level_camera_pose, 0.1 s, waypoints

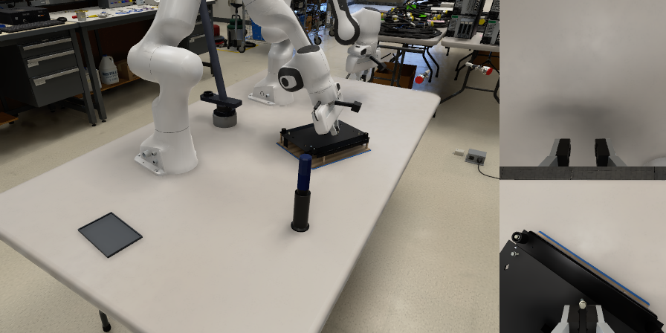R 282 513 1100, 38 92 -9, -46 10 -88, 6. L 500 484 1596, 1 100 0, -79 1 -61, 24. Camera 1375, 0 51 86, 100 1 0
R570628525538592491454510412006 L625621649501600500421501439024

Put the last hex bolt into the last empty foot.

R575628543544589495486501401000 L625621649501600500420501440024
